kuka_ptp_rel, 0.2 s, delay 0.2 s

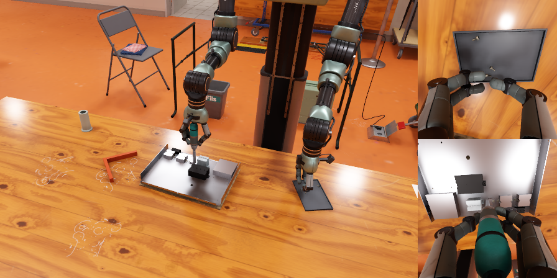R joints 3 -2 83 -3 -85 94, 438 -234 120, 2 -3 -100, -6 -100 3, 18, tips 0 -18 145, 12 20 146, -12 16 146. L joints 12 -7 54 -7 -66 -156, 441 172 27, 0 0 -100, 94 33 0, 7, tips 0 12 130, 12 -11 131, -12 -11 131. Torso joints 932. Base. Camera 1380 127 827, -78 -26 -57, -32 95 2

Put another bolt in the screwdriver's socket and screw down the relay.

R: PTP_REL {A1 -0.14, A2 -0.04, A3 0.06, A4 -0.04, A5 0.08, A6 0.01}
R: GRIP(3.9)
L: PTP_REL {A1 -0.02, A2 0.00, A3 0.05, A4 -0.01, A5 -0.02, A6 0.00}
L: GRIP(6.7)
